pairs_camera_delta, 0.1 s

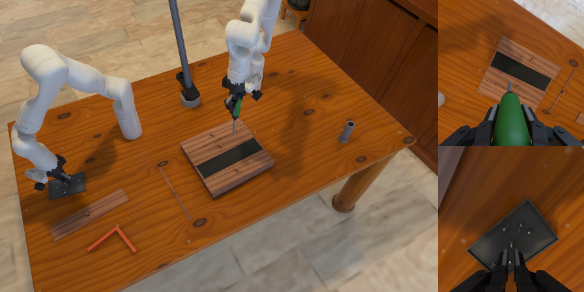R -642 141 1316, 2 53 85, -92 -32 21, 8. L 62 -152 1202, -2 60 80, -54 67 -51, 38. Camera 1966, 1 -58 -82

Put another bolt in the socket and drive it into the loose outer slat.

R: position x=+0 y=+3 z=+7 rotation rx=+0.0 ry=+0.0 rz=+0.0 grip=+1 | L: position x=+0 y=-1 z=-1 grip=-38
